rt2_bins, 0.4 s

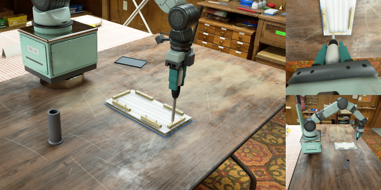R 591 26 180, -1 0 -100, -12 99 0, 35. Camera 1155 -823 655, -57 68 -46, 75 66 5

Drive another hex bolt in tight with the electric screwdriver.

0 127 129 127 128 128 128 188
